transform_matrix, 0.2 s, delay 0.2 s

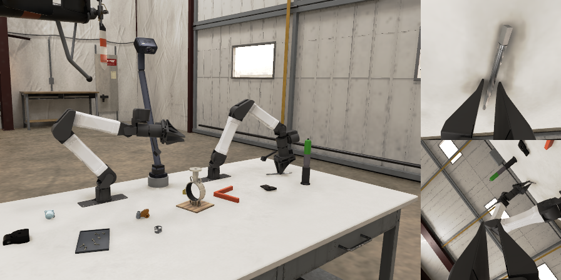R 190 13 258, 37 92 -8, -45 10 -89, 19. L 213 646 15, 3 27 -96, -93 36 7, 22. Camera 1438 -815 511, -77 61 -17, 62 79 2
right matrix: 0.812 -0.447 0.375 0.190 -0.370 0.101 0.923 0.013 -0.451 -0.889 -0.084 0.258; gripper: 0.019
left matrix: -0.365 -0.931 0.032 0.213 -0.894 0.359 0.269 0.646 -0.261 0.070 -0.963 0.015; gripper: 0.022

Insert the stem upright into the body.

left matrix: -0.365 -0.930 0.027 0.212 -0.894 0.359 0.270 0.646 -0.261 0.075 -0.963 0.014; gripper: 0.000
